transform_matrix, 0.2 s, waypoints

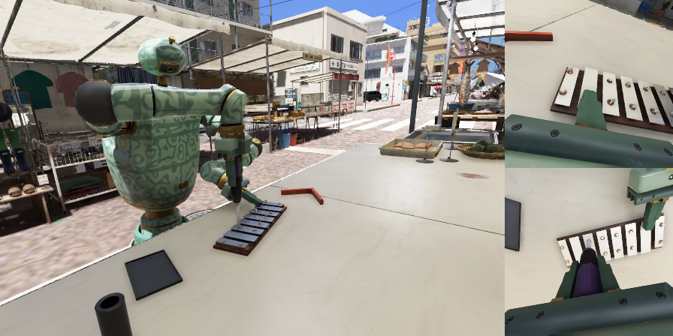R 522 -195 164, 0 0 -100, 0 100 0, 29. L 510 -34 33, 88 0 -47, 0 -100 1, 0. Base. Camera 874 -787 374, -43 87 -25, 90 44 -5
right matrix: -1.000 0.004 -0.004 0.522 0.004 1.000 -0.004 -0.195 0.004 -0.004 -1.000 0.164; gripper: 0.029
left matrix: 0.469 0.004 0.883 0.510 0.009 -1.000 -0.001 -0.034 0.883 0.008 -0.469 0.033; gripper: 0.000
base: 0.000 0.000 0.000

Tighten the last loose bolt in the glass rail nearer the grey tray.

right matrix: -1.000 0.004 -0.005 0.524 0.004 1.000 0.000 -0.195 0.005 0.000 -1.000 0.159; gripper: 0.018
left matrix: 0.500 0.004 0.866 0.511 0.005 -1.000 0.001 -0.033 0.866 0.003 -0.500 0.021
